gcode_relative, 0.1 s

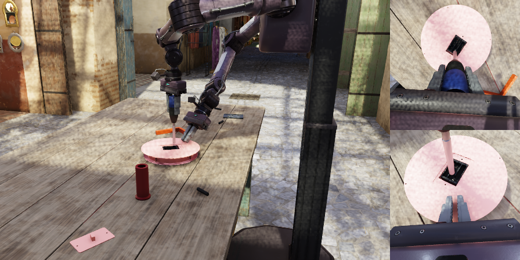R 416 86 813, 35 62 -71, 87 -49 0, 9. L 447 147 949, 0 0 -100, 82 -57 0, 37. Base. Camera 19 1380 1273, 25 -92 -30, -96 -27 1

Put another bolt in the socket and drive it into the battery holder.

T1 G91 G1 X-0.4 Y-2.1 Z5.2 A-1.3 B0.7 C0.0 S9.3
T2 G91 G1 X-4.2 Y7.3 Z7.7 A0.0 B0.0 C0.0 S0.1
